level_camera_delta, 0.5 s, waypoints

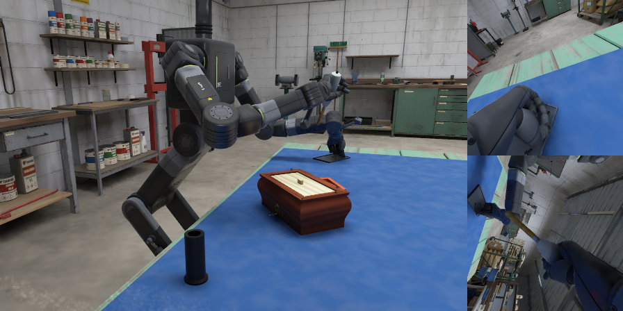R 380 82 1215, 95 11 30, -26 -29 92, 0, tips 18 66 116, 20 78 126, 4 42 122, -12 59 120, -28 65 109. L 504 403 1576, 25 97 -7, -15 -3 -99, 0, tips 18 -40 105, 19 -53 107, 7 -45 64, -10 -42 57, -22 -41 52. Base. Camera 401, 0 24 97, 100 1 0

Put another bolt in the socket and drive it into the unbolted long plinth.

R500499500500500501500t501519487i500495500m501492495r500500500l500499500 L499473500500500500500t502483489i504516489m500500500r500499499l501500500 B500500500
